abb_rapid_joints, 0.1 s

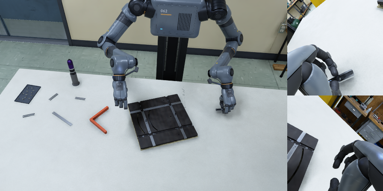R joints 14 42 -21 117 29 -76 29, 570 -229 144, 1 0 -100, 99 16 1, 9, tips 17 28 107, 26 65 109, 6 44 75, -13 40 67. L joints -21 37 -18 123 -3 -65 53, 429 318 14, 0 0 -100, -94 -35 0, 2, tips 17 -32 107, 25 -57 109, 6 -44 71, -13 -40 63. Torso joints 655. Base. Camera 1376 -25 1087, -68 -9 -73, -12 99 0
T_ROB_R: MoveAbsJ [13.9,41.8,-20.8,117.3,28.7,-75.7,29.4], vmax, fine, tool0;
T_ROB_R: g_MoveTo 9.3;
T_ROB_R: Set_thumb [17.4,28.5,107.4];
T_ROB_R: Set_index [25.6,65.0,108.9];
T_ROB_R: Set_middle [5.6,43.6,75.1];
T_ROB_R: Set_ring [-13.1,40.2,66.8];
T_ROB_L: MoveAbsJ [-21.1,36.6,-17.7,123.2,-2.7,-64.8,53.5], vmax, fine, tool0;
T_ROB_L: g_MoveTo 1.5;
T_ROB_L: Set_thumb [17.0,-32.4,107.0];
T_ROB_L: Set_index [24.8,-56.9,108.6];
T_ROB_L: Set_middle [5.6,-44.0,70.5];
T_ROB_L: Set_ring [-13.2,-40.4,63.2];
Set_torso [655.3];
Set_base [0.0,0.0,0.0];

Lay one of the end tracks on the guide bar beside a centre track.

T_ROB_R: MoveAbsJ [14.0,41.8,-20.8,117.3,28.7,-75.7,29.4], vmax, fine, tool0;
T_ROB_R: g_MoveTo 9.4;
T_ROB_R: Set_thumb [17.3,28.9,106.6];
T_ROB_R: Set_index [25.5,65.2,108.9];
T_ROB_R: Set_middle [5.6,43.6,75.2];
T_ROB_R: Set_ring [-13.1,40.1,67.3];
T_ROB_L: MoveAbsJ [-19.7,37.3,-16.7,126.7,-0.6,-69.4,52.6], vmax, fine, tool0;
T_ROB_L: g_MoveTo 0.0;
T_ROB_L: Set_thumb [17.2,-33.6,106.6];
T_ROB_L: Set_index [24.9,-56.6,108.2];
T_ROB_L: Set_middle [5.6,-44.0,70.9];
T_ROB_L: Set_ring [-13.1,-40.4,63.7];
